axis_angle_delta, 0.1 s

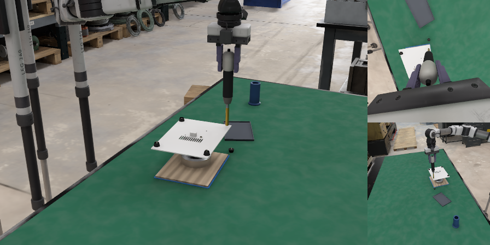R 848 -67 283, 0 1 -100, 98 18 1, 35. Base. Camera 1331 -1240 670, -43 81 -40, 88 47 -1

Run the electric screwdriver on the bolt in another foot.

position: 0.0 0.1 0.1; gripper: 0.0
base: 0.0 0.0 0.0
